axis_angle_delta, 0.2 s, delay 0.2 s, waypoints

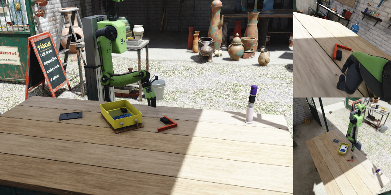R 541 -393 811, 13 8 -99, 54 -84 1, 2, tips 17 32 105, 19 56 105, 6 43 73, -10 40 65. Base. Camera 1237 -2064 1590, -38 85 -37, 92 40 -3

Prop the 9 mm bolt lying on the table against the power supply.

position: -0.2 0.1 -1.3; rotation: -0.74 0.05 0.67 0.9; gripper: 0.0; thumb: 0.2 1.6 -0.7; index: 0.3 -1.3 -0.8; middle: 0.0 0.0 -0.3; ring: 0.0 0.0 -0.3
base: 0.0 0.0 0.0
